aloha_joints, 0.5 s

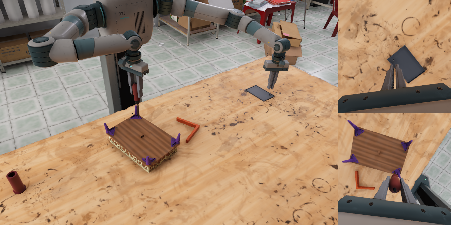R joints 93 44 -91 125 -88 90 -29, 492 -185 973, 0 0 -100, -94 -34 0, 35. L joints 69 56 -75 57 -99 81 -31, 661 607 816, 0 0 -100, -52 -86 0, 7. Torso joints 704. Base. Camera 1458 -644 1684, -66 44 -62, 55 83 0
[1.206, 0.972, -1.309, 0.994, -1.720, 1.419, -0.539, 0.05, 1.620, 0.766, -1.589, 2.178, -1.539, 1.564, -0.512, 0.28, 0.704, 0.000, 0.000, 0.000]

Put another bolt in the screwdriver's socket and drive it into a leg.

[1.206, 0.973, -1.309, 0.994, -1.720, 1.419, -0.538, 0.07, 1.611, 0.767, -1.593, 2.178, -1.551, 1.558, -0.513, 0.00, 0.704, 0.000, 0.000, 0.000]
